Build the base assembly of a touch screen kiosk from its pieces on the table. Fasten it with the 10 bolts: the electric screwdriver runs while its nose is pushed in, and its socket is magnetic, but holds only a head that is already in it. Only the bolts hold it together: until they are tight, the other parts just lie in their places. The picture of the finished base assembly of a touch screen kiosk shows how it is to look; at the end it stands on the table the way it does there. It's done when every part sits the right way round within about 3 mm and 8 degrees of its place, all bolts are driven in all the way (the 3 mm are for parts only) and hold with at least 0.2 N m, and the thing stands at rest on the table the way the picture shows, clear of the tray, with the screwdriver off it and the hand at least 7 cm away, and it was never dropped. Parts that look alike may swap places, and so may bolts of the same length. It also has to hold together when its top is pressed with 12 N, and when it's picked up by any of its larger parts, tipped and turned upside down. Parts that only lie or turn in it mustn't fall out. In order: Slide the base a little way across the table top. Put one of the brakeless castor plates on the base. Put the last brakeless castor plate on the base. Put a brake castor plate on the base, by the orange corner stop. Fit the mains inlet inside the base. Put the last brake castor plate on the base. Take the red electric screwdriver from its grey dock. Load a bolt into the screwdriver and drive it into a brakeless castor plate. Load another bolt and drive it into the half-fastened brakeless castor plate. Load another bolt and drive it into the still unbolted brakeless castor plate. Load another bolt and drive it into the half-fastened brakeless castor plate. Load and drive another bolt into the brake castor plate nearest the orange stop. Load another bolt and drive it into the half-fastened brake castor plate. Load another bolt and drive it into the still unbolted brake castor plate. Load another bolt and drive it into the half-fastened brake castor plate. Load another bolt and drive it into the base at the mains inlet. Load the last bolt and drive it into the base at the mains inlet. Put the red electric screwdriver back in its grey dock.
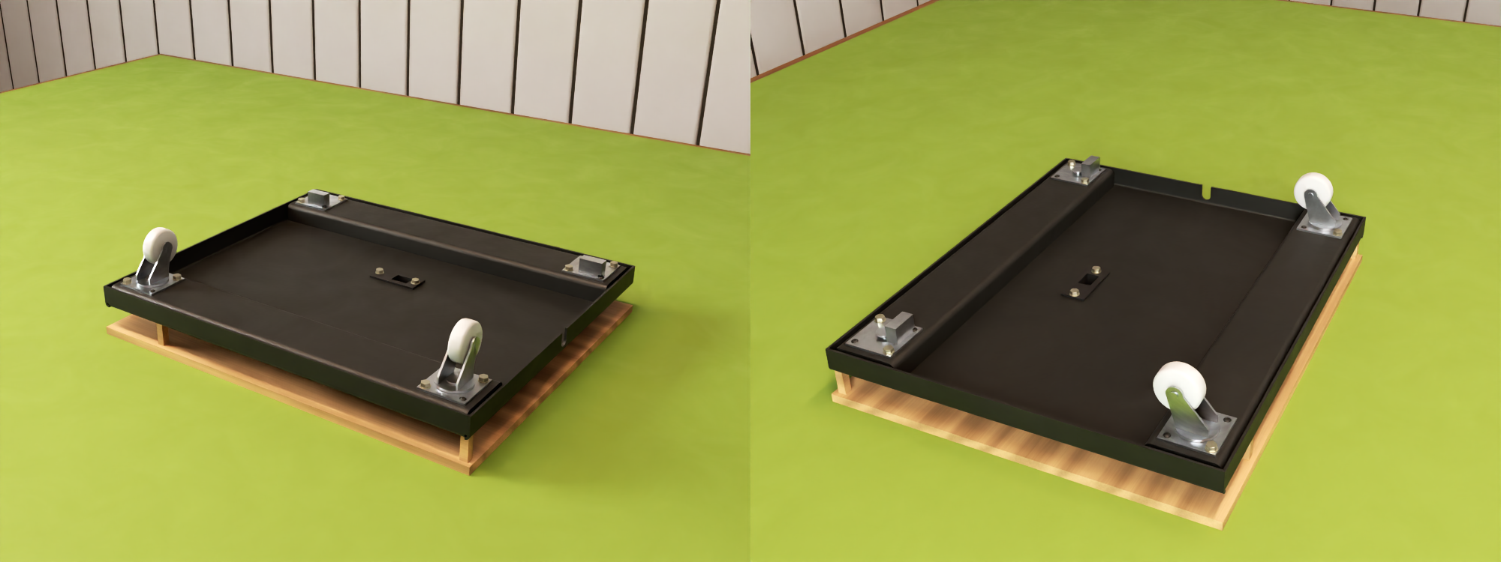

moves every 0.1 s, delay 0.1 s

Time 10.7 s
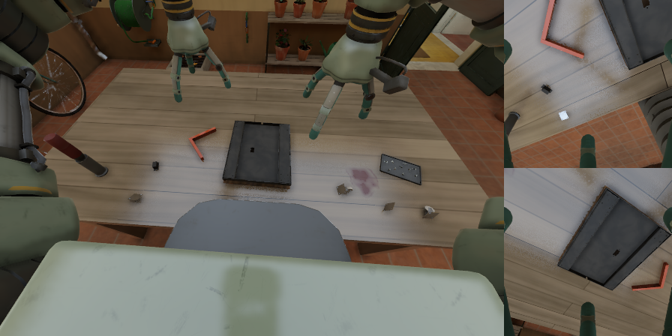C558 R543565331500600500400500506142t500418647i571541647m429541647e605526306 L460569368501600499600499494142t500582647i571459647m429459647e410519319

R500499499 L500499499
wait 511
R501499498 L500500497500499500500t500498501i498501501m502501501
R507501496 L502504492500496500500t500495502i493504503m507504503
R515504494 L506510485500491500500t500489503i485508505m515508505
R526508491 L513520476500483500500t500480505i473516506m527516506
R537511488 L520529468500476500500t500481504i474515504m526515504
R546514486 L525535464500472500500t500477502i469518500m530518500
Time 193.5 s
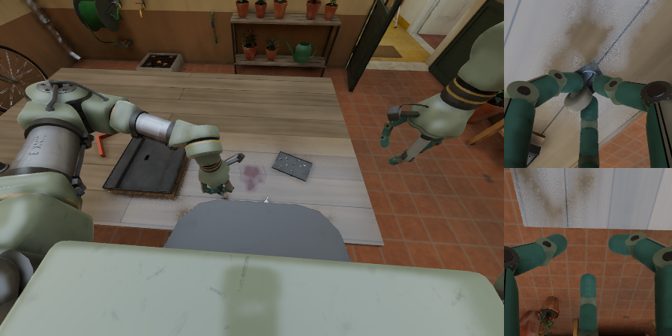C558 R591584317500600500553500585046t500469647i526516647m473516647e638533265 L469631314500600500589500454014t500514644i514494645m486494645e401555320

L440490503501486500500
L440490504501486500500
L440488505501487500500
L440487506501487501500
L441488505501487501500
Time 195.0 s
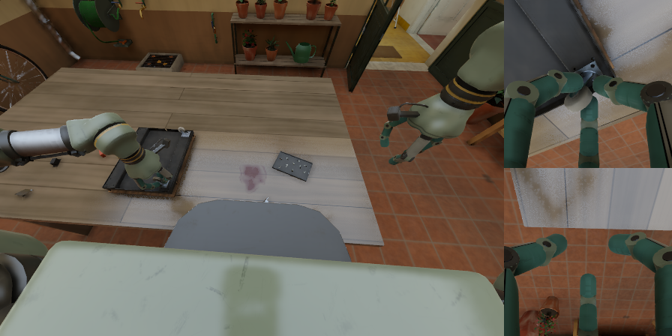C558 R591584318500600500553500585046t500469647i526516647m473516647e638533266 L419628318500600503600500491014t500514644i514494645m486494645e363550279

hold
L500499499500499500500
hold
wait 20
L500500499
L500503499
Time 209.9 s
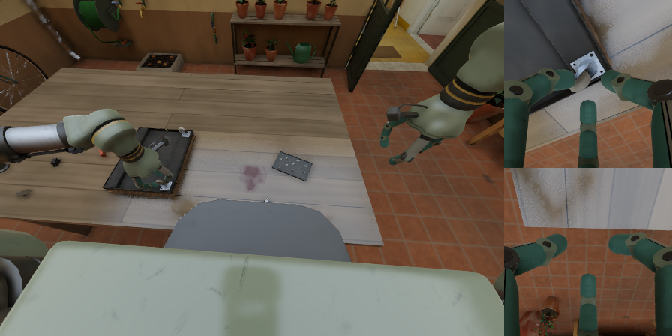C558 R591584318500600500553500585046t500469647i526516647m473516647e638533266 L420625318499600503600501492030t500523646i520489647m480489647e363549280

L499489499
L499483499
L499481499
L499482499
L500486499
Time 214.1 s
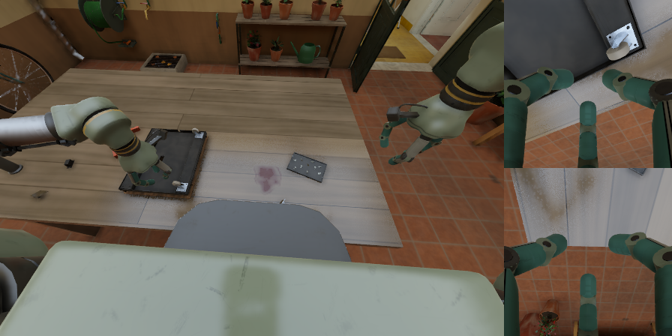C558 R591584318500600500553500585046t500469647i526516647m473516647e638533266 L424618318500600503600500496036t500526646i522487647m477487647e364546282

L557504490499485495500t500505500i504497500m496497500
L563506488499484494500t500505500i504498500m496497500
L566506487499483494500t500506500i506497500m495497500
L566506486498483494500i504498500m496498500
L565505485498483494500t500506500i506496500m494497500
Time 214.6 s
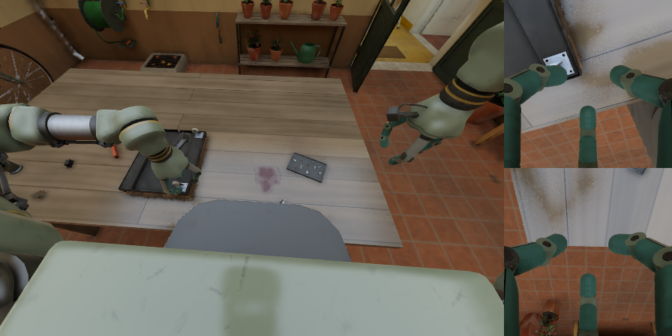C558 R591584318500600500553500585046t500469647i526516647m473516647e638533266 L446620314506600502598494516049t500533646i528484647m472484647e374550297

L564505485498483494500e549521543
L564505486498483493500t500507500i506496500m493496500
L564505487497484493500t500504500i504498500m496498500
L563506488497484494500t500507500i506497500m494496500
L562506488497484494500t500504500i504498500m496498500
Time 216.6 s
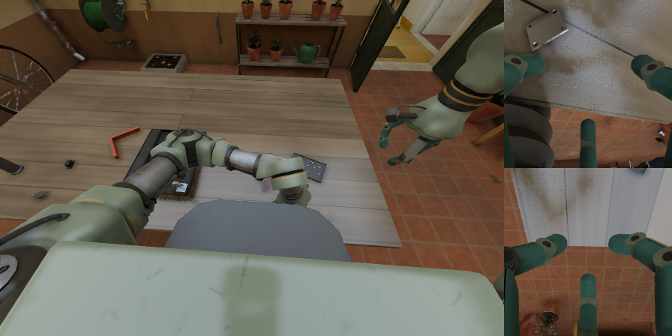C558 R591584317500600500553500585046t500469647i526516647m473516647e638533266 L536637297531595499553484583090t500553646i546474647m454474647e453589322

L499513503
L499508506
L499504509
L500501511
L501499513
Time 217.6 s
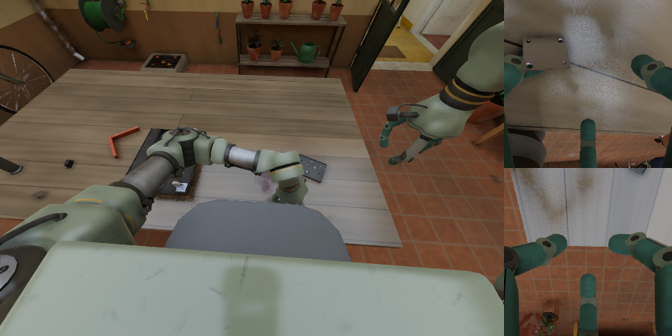C558 R591584317500600500553500585046t500469647i526516647m473516647e638533266 L537641305532595499553484583090t500553646i546474647m454474647e450589322

L500494505
L499486499
L499477496
L498468495
L499465497
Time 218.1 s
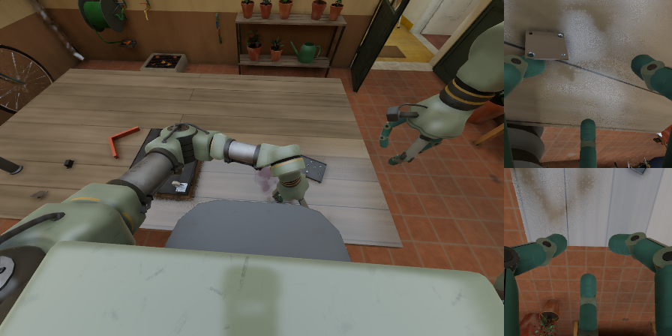C558 R591584317500600500553500585046t500469647i526516647m473516647e638533266 L537636306532595499553483583090t500553646i546474647m454474647e450586323

L499469497
L500477497
L500487497
hold
hold
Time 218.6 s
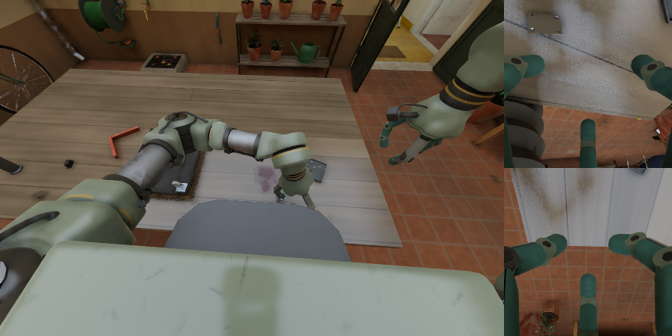C558 R591584317500600500553500585046t500469647i526516647m473516647e638533266 L537626305532595499553483583090t500553646i546474647m454474647e452579326

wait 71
Lt500498500i499501500m501501500
L498499500501500501500t500495500i495503500m505503500
L497500501503501504500t500486499i483510498m517510498
L495502501507502508500t500478497i473515494m527515494
L492505502510503512500t500471493i466519488m534519488
L490507503513504515500t500476494i474515490m526515490
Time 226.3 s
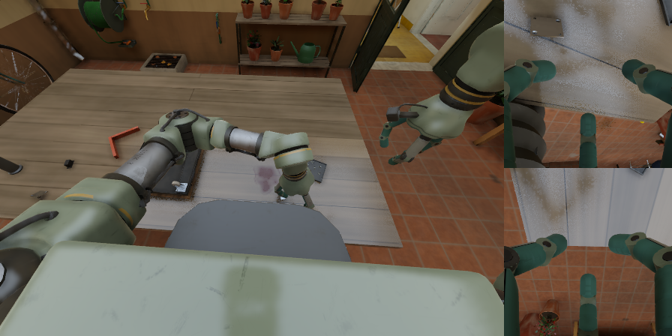C558 R591584317500600500553500585046t500469647i526516647m473516647e638533266 L536627306527596502555483582049t500536645i527485644m473485644e456575327

L488508503514504517500t500478493i479513490m521512490
L487508504515505519500t500487497i490506497m511506497
L485508504515505521500t500488497i490506497m510506497
L486507504514505520500t500494500i492503499m508503499
L489506504512504517500t500490497i486506494m513506494
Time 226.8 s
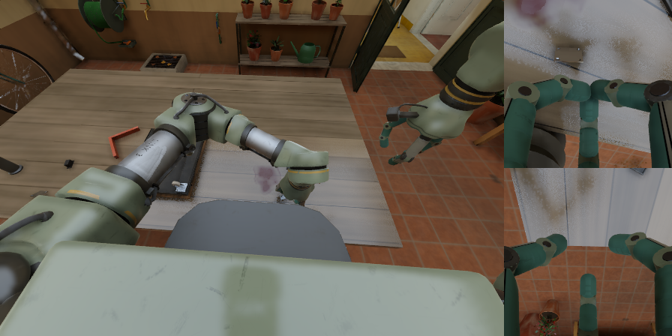C558 R591584317500600500553500585046t500469647i526516647m473516647e638533266 L531630308505598519563482575000t500510639i506498637m494498637e466565327

L493503503508503511500t500511507i512491509m487491509
hold
L497499500
Lm494496503
hold
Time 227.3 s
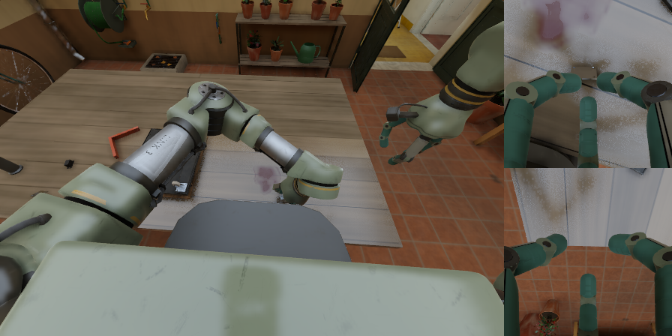C558 R591584317500600500553500585046t500469647i526516647m473516647e637533266 L528632310491595529569485571022t500520647i516491646m484491646e475560326

hold
hold
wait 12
L499501500
L498505501
L498511502499500499500
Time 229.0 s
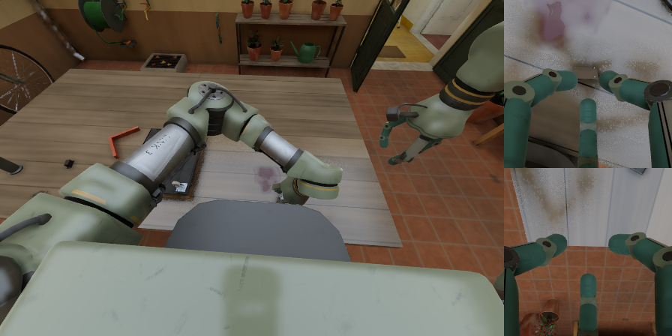C558 R591584317500600500553500585046t500469647i526516647m473516647e638533266 L528632310491595529569485571026t500521647i518490646m482490647e475560326

L497516504499501499500
L497518504498501499500
L497516504
L498512503
L499508501
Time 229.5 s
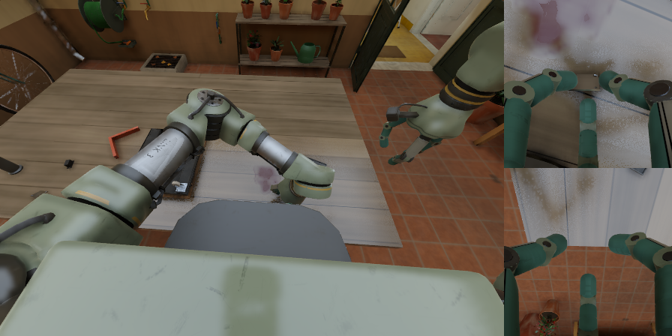C558 R591584317500600500553500585046t500469647i526516647m473516647e638533266 L527638311492596528570486570026t500521647i518490646m482490647e472564326

hold
hold
hold
Lt500494500i496502500m505503500
hold
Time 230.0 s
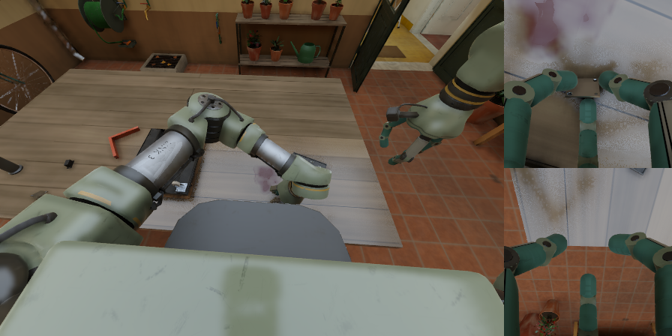C558 R591584317500600500553500585046t500469647i526516647m473516647e638533266 L527641312492596527569486571026t500521647i518490646m482490647e472566326

Lt500494500i496502500m505503500
Lt500496500i496502500m505502500
Lt500498499i498501499m503502499
Lt500495498i494503498m506504497
L499499500t500495498m506503497
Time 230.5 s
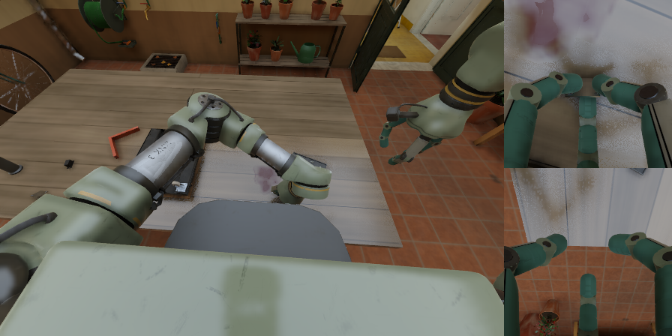C558 R591584317500600500553500585046t500469647i526516647m473516647e638533266 L527641312492596527569486571011t500513646i513493646m489493647e472566326

Li495503498m505503498
hold
hold
Lt500498499m503502498
hold
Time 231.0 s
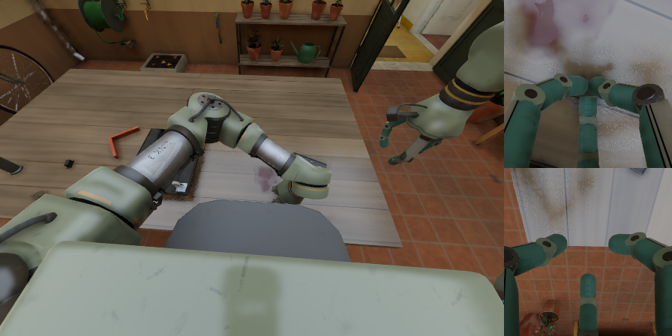C558 R591584317500600500553500585046t500469647i526516647m473516647e638533266 L527641312492596527569486571004t500509645i509496645m492495645e472566326

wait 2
L499498499
L499496498
L499491498
L500484498
L500478498i498499500
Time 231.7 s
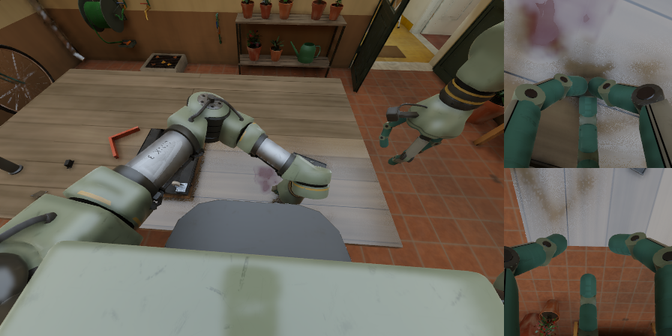C558 R591584317500600500553500585046t500469647i526516647m473516647e638533266 L527640312492596527570486570003t500509645i509496645m492495645e472564326

L499476499
L498480499
L498487499t500499500i498500499m504502498
hold
L499497499
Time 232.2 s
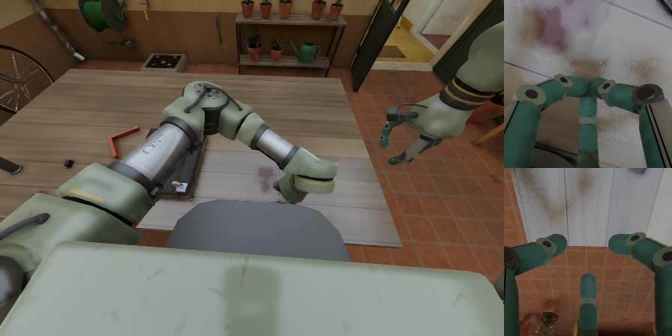C558 R591584317500600500553500585046t500469647i526516647m473516647e638533266 L527632312492596528569486570003t500509645i509495645m492495645e472560327

Li498500499
Lt500498499
hold
hold
hold
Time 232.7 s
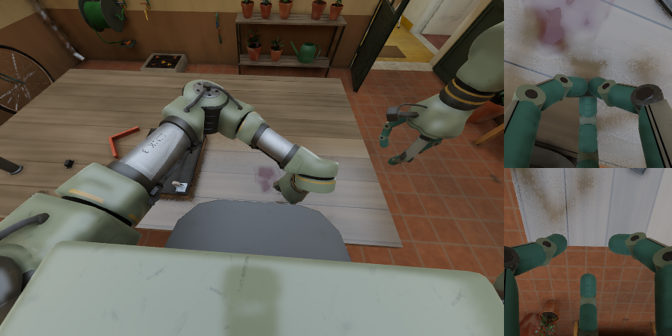C558 R591584317500600500553500585046t500469647i526516647m473516647e638533266 L527632312492596527569486571003t500509645i508495645m492495645e472559327

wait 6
Li498499499
hold
hold
Lm504503498
hold
hold
hold
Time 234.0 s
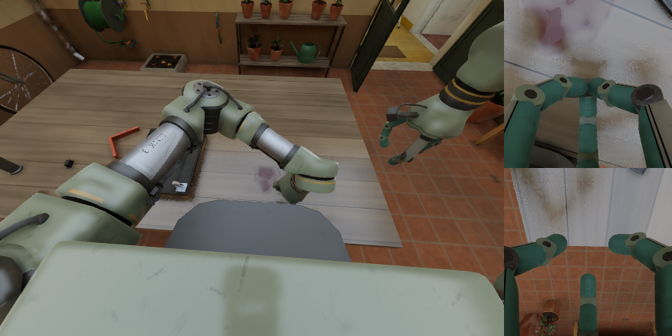C558 R591584317500600500553500585046t500469647i526516647m473516647e638533266 L527632312492596527569486571003t500508645i508495644m492495645e472559327

hold
Li498500500
Lm505503498
hold
hold
hold
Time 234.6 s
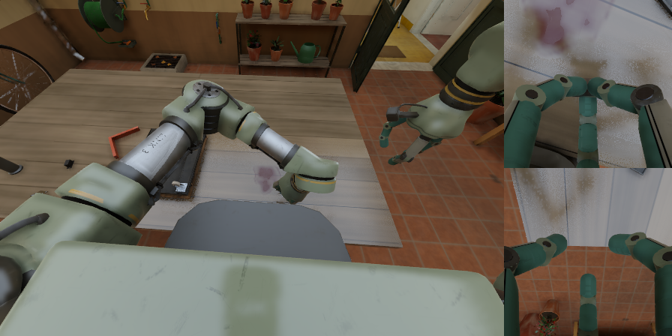C558 R591584317500600500553500585046t500469647i526516647m473516647e638533266 L527632312492596527569486571003t500508645i508495645m492495646e472559327

hold
Lt500499500
hold
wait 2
L498499499500500499500
L494499501497500498500
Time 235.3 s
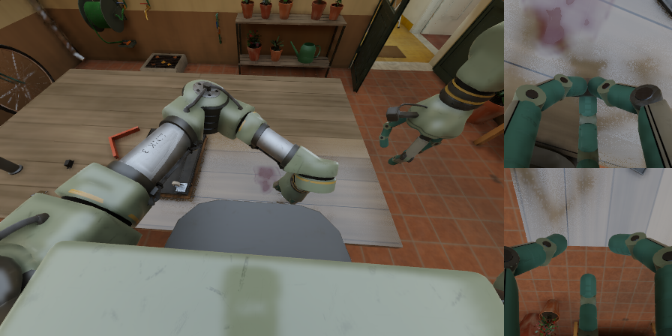C558 R591584317500600500553500585046t500469647i526516647m473516647e638533266 L527632312492596527569486571003t500509646i508495645m492495646e472559327

L488500504492499496500
L477500509482498492500
L465501514473496488500m505503497
L455502519466495485500
L450503521462494484500
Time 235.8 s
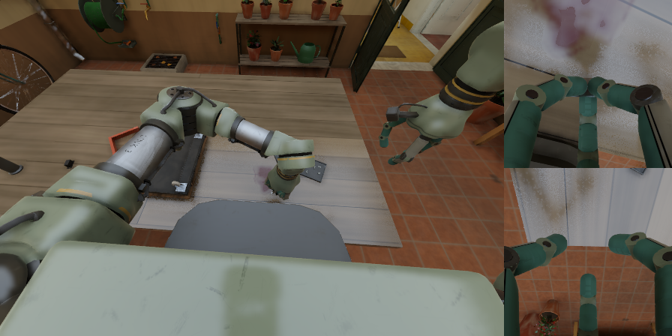C558 R591584317500600500553500585046t500469647i526516647m473516647e637533266 L519633314500600507567495574003t500509646i508495645m492495646e457564330

L449504522461495485500
L449505523460495485500e432530481
L450508523460495486500
L451511522460495486500
L458514519465496488500
